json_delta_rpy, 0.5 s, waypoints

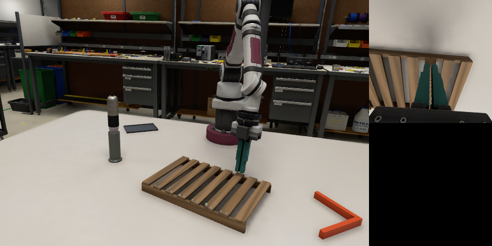R 377 98 54, 13 -4 -99, 28 96 0, 3. Camera 1126 136 428, -91 -27 -31, -29 96 3

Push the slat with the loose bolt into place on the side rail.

{"arm": {"position": {"x": -1.3, "y": 0.8, "z": -8.8}, "rotation": {"roll": 0.0, "pitch": 0.0, "yaw": 0.1}, "grip": 0.08}}
